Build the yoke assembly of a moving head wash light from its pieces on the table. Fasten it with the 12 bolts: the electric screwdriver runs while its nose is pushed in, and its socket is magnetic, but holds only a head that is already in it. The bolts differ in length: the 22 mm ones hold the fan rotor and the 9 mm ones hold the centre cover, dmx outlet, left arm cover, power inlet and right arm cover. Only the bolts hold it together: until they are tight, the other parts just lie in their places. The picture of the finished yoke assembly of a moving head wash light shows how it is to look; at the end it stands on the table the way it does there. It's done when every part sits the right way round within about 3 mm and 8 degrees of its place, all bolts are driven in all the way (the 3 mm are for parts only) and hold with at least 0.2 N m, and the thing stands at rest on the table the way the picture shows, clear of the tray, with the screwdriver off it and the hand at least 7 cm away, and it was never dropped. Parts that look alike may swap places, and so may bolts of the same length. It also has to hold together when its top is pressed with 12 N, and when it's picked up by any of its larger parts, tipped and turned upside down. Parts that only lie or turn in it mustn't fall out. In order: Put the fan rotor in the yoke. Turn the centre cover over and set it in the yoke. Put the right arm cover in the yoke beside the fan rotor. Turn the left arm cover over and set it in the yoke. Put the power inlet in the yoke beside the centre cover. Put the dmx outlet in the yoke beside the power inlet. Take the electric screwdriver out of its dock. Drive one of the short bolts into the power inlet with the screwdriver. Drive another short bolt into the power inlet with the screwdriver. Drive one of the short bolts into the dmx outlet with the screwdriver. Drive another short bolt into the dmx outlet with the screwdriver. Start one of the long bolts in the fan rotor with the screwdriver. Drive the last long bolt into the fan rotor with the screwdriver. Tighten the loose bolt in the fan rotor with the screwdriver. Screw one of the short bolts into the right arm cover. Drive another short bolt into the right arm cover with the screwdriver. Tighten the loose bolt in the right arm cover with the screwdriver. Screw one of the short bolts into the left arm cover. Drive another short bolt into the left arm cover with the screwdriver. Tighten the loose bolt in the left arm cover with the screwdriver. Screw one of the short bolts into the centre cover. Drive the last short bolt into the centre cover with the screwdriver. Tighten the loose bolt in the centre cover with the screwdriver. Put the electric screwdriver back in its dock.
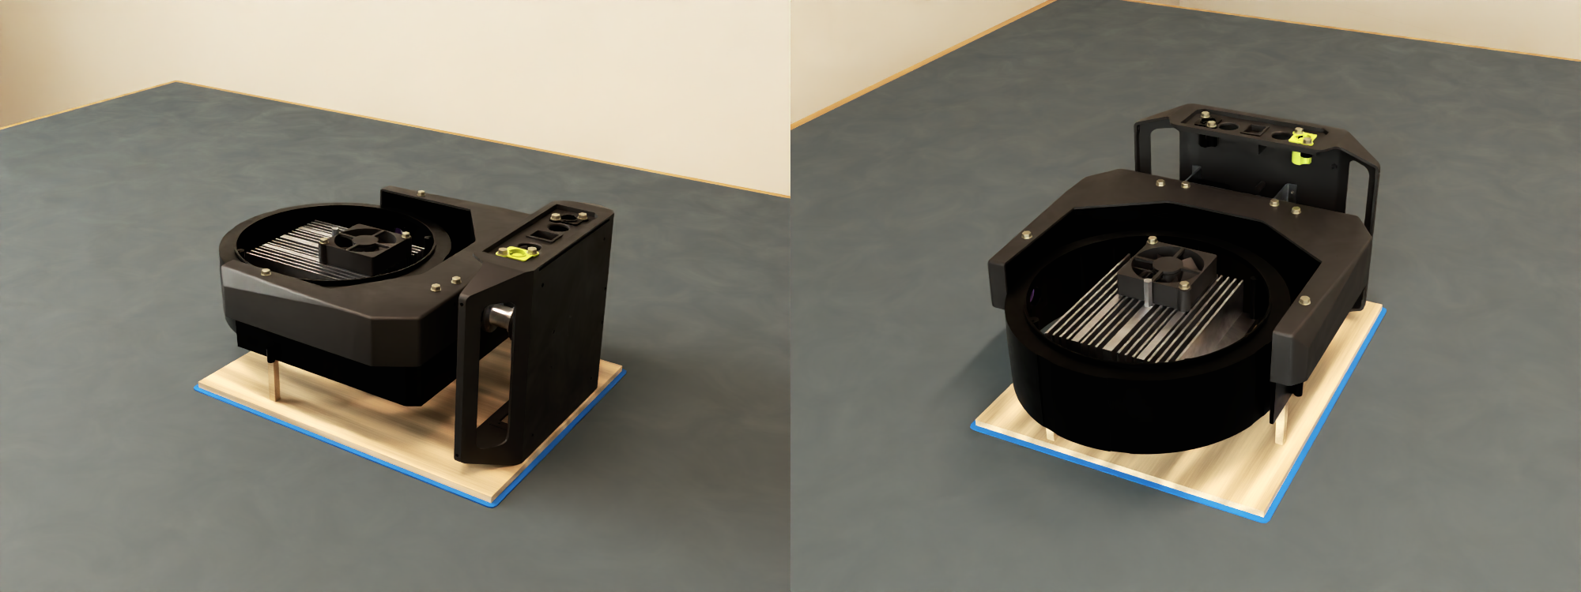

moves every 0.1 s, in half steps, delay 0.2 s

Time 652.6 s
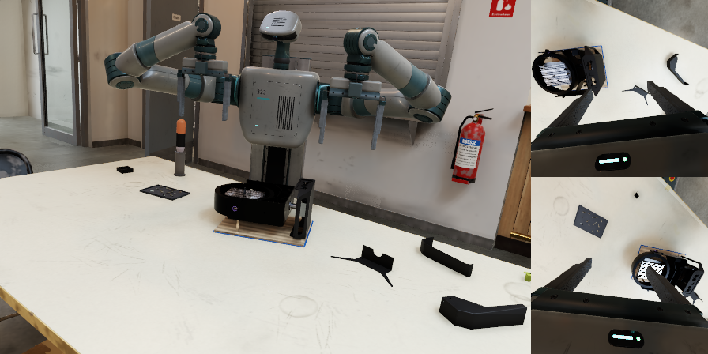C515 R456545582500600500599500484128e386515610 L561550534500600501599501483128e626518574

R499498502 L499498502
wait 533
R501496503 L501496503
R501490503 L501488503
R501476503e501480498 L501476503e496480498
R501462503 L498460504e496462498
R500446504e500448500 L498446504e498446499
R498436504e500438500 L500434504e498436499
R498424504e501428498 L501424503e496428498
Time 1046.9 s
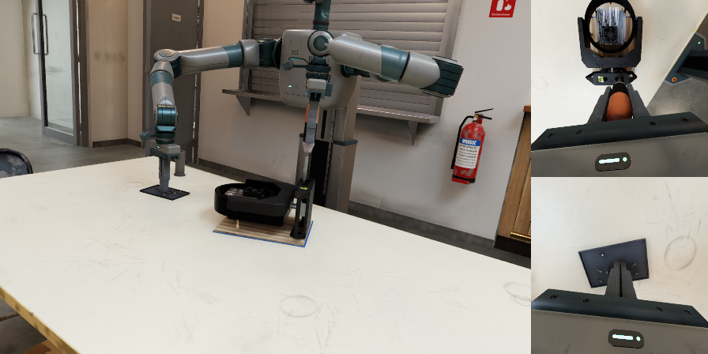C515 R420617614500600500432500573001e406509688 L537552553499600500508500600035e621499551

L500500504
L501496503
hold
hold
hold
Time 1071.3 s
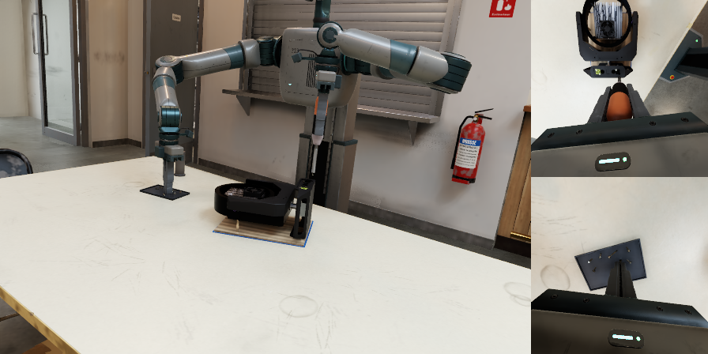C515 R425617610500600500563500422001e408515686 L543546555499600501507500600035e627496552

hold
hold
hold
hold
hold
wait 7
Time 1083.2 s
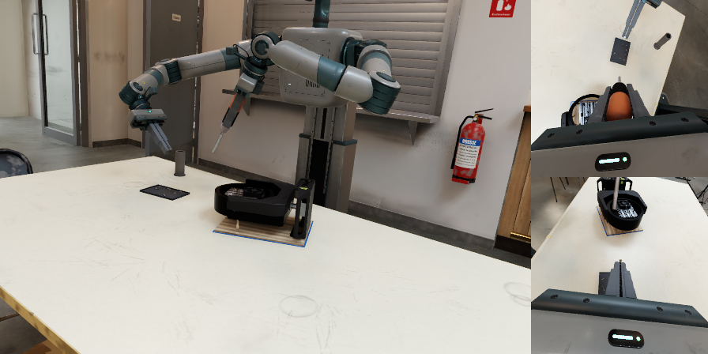C515 R425579607561564453439500421001e400517721 L470548582460586532514471595035e576516555

L406504538511500518500
L428512533508500512500
L448520527505498509500
L469520519
L483514512
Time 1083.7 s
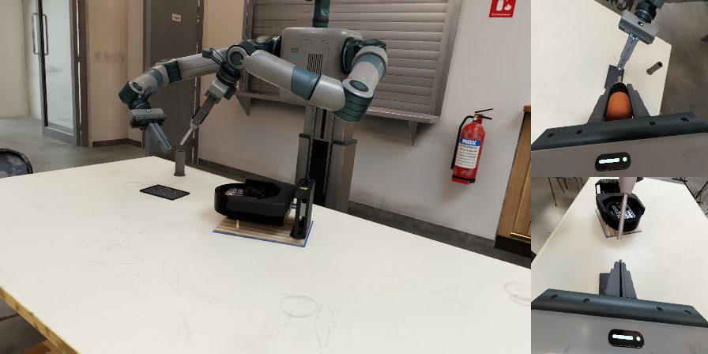C515 R425579607561564453439500421001e400517721 L448549591450577540518464592035e563522560

hold
hold
hold
hold
hold
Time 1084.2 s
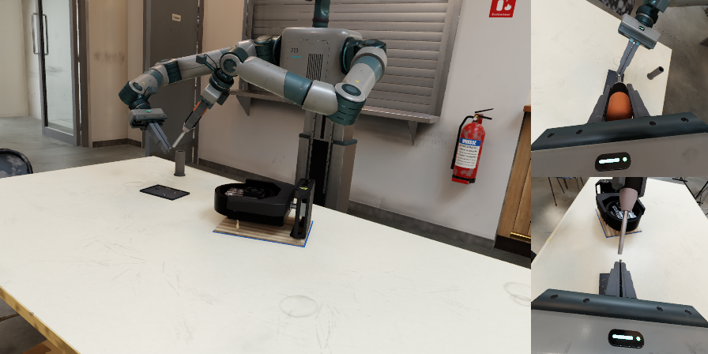C515 R425579607561564453439500421001e400517721 L444552593448576540517464592035e561523562

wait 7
L500496500
L495496502497502497500
L489496506495502496500
L486496507494502493500
L488494508
hold
R504496502
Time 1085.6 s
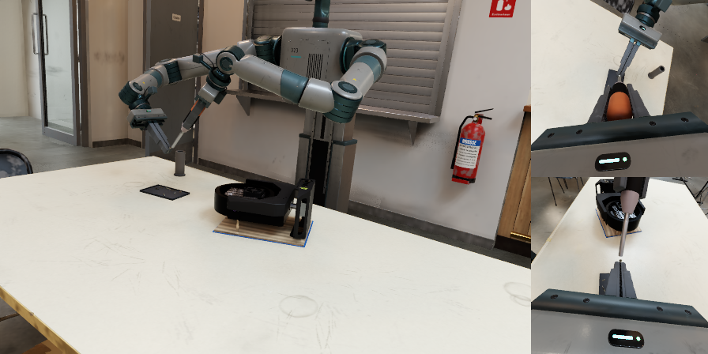C515 R425579607561564453439500421001e400517721 L442552594451578539518465592035e558522562

hold
hold
L504496502
hold
hold
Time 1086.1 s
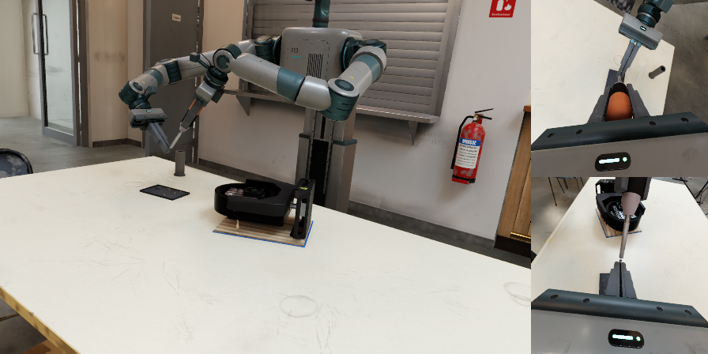C515 R425579607561564453439500421001e400517721 L441552594452579538517466592035e556521563

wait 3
L504496502
L501496503
L500496504
hold
L501498503
L503500503
L503500503
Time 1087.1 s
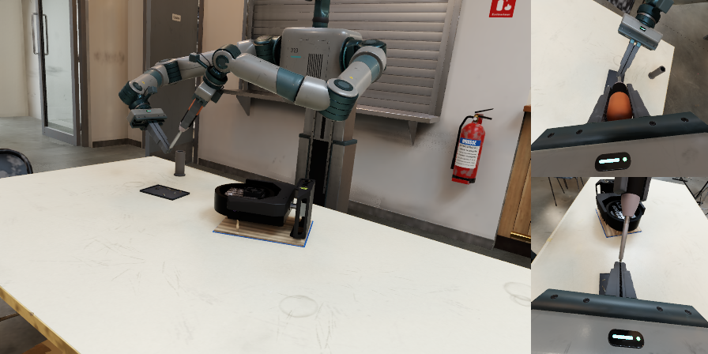C515 R425579607561564453439500421001e400517721 L441552595452579538517466592035e556521563

L501498503
L501498503
L500498500
hold
L503500499
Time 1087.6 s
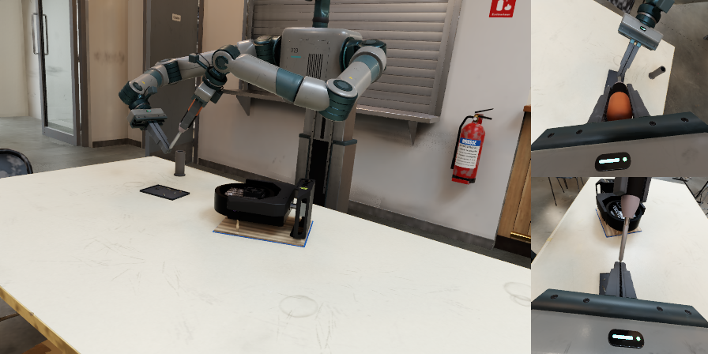C515 R425579607561564453439500421001e400517721 L441553595452579538517466592035e555521563

L504500502497504503500
L503500503492512507500
L503500503482530516500
L504500502470550523500
L502498501459568532500
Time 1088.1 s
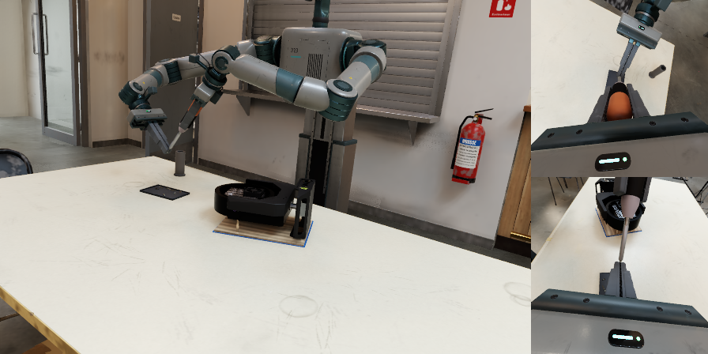C515 R425580607561564453439500421001e400517721 L441553595452579538524470592035e556521563

L502498501450582539500
L503498499446590541500
L503498499443594544500
L503496499445592543500
L502496501449586540500
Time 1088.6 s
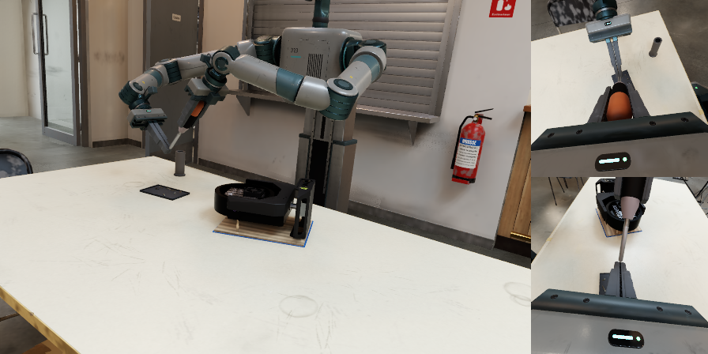C515 R425579607561564453439500421001e400517721 L441553595452579539574513566035e556520563

L502498501456574535500
L502498501463558527500
L502498501476540518500
L502498501487522509500
hold
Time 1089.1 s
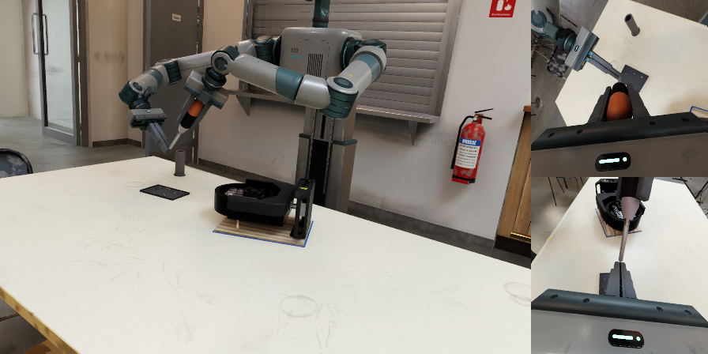C515 R425579607561564453439500421001e400517721 L440554595452579539588546514035e556519562

hold
hold
hold
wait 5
R504496500500500500514
R504496500500500500509
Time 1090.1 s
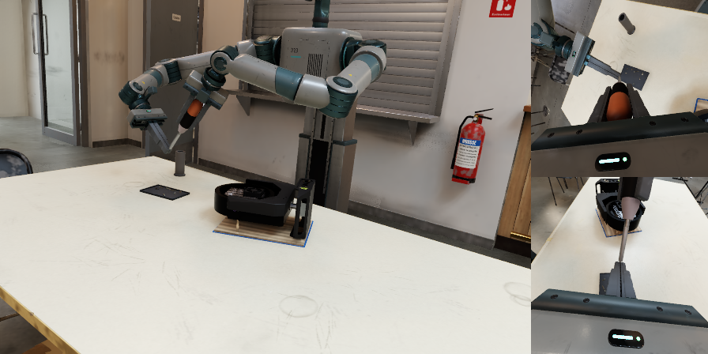C515 R425579607561564453439500421000e400517721 L440554595453579539587548509035e555519562

R502498501
R501498503
R498494505
R495492506
R495490506
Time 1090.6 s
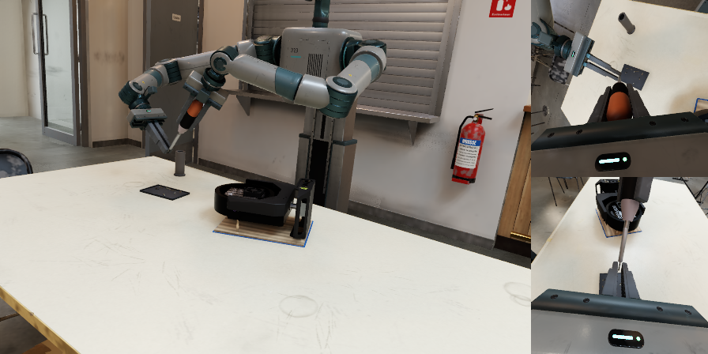C515 R425579607561564453439500421009e400517721 L440554595453579539587548509035e555519563

hold
R501494503
hold
hold
hold
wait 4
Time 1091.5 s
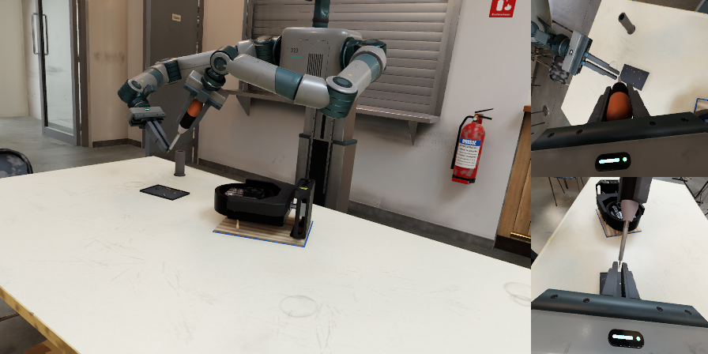C515 R423578608561564453439500421009e400516722 L440554595453579539587548509035e555519563

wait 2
R502498501500502500503 L506492501
R504502502505506498500 L511484496
R504506502514512498500 L520476489501496498500
R505514502528522495500e494480484 L530478477501486492500
R505520504538534493500 L543484463503474484500
R505526509550544492500 L562492447505460474500
R504528511554550492500 L578496434508450464500
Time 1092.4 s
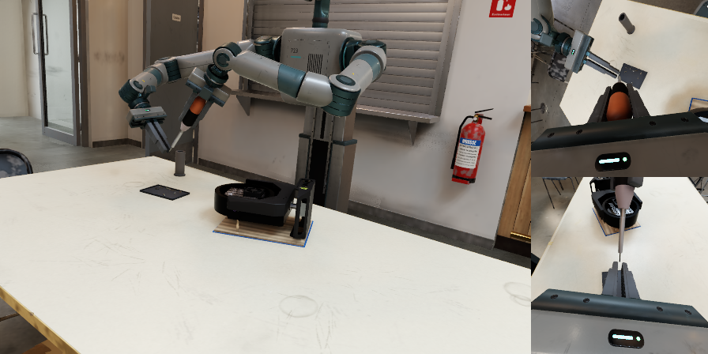C515 R424581608558568455431512429012e399514721 L444551592454581536588544515035e558517560

R507532510556552493500 L590500429507442459500
R508534510556556493500 L595498427506436457500
R507534510555558494500 L596496425506434459500
R506532511554560496500 L593492426503432460500
R506532511552562497500 L592494428502432461500
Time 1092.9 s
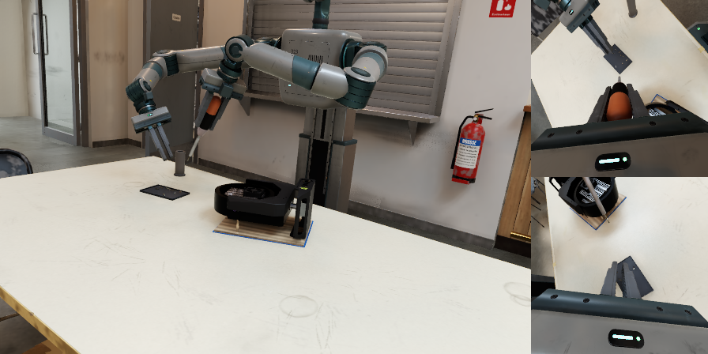C515 R424588610547581465412538470012e398507715 L461552577466591524583517553035e567510555

R508532512548562500500e506468448 L590494427500430462500
R508532512548564502500 L592498428496430465500
R508532512547566504500 L594496429493430468500
R506534511544568505500 L592496432492432470500
R506532511542568508500 L585494438493436473500
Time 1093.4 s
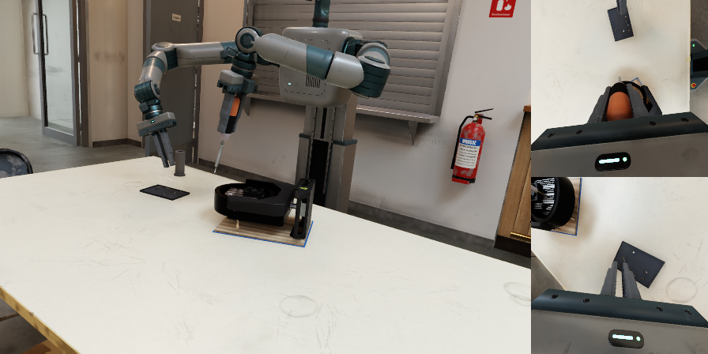C515 R426595612535591478412540526012e399500706 L480551561483598510548500588035e575502552

R506530511539568511500 L571494446493446477500
R505528513538570513500 L557494458495458482500
R505528513535570514500 L539496472495470487500
R504530515533572515500e521486435 L526496481497480492500
R503528512531572519500 L515496491498490495500
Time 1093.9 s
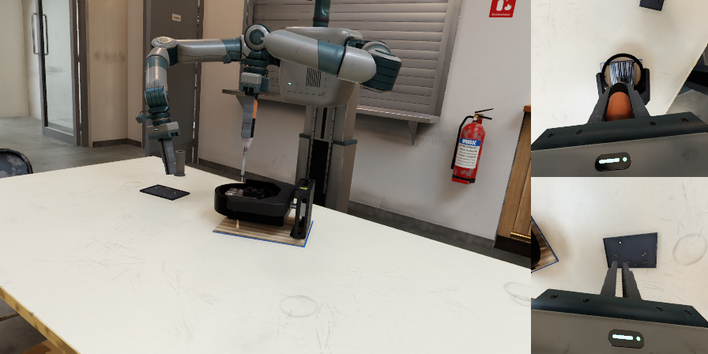C515 R427602615521598492436520575012e402496695 L494551550497600502512499599035e580498550

R503528512528572521500 L508496497
R504526511526568521500
R503526512521564521500
R501524512519554517500
R502518510515544516500
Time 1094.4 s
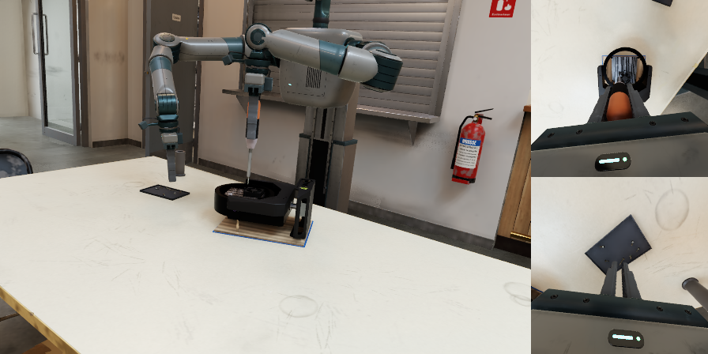C515 R427609617507600505481496598012e406494683 L496551549499600501508499600035e580498550

R503512508510530511500
R504506506507520508500
hold
hold
hold
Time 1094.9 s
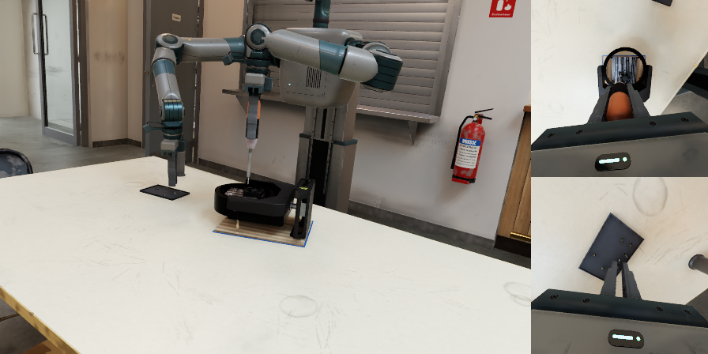C515 R427612618501599513504487599012e409495677 L496551549499600501508499600035e580498550

hold
R502498501500500500500
hold
hold
R501498503
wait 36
R501502503
R500506504500502500500
R501512503
R499512502
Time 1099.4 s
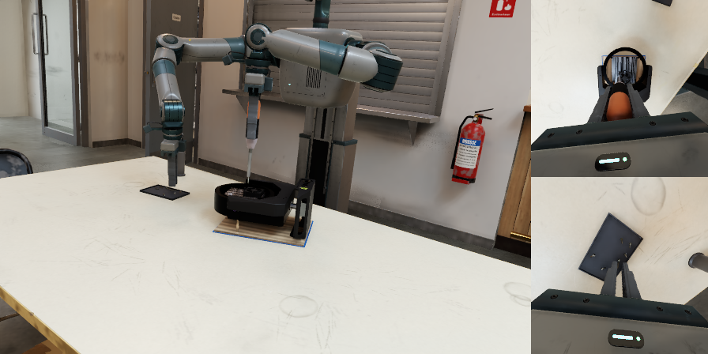C515 R427612618501599513504487599012e409496677 L496551549499600501508499600035e580498550

R500512500
R502510501
R504510502
R504510502
R503510503
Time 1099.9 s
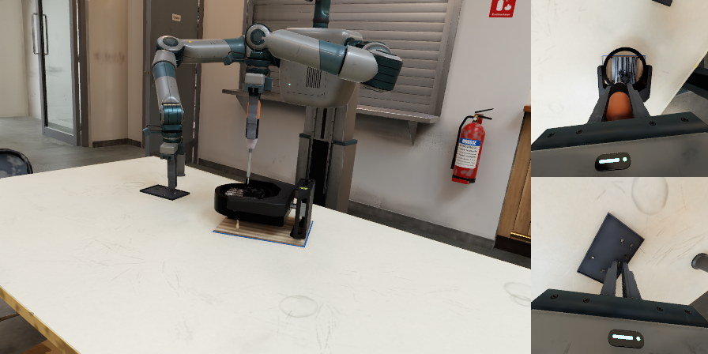C515 R427615618501599513505487599012e410498676 L496551549499600501508499600035e580498550

R501508503
R501504503
hold
hold
R501500503500502500495
